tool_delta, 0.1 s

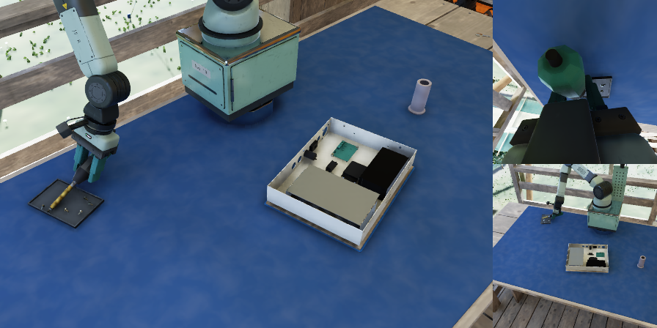R -380 787 834, -36 91 -19, 81 21 -55, 38. Camera 830, 0 68 74, 100 0 0

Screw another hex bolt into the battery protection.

R507500492500500500490
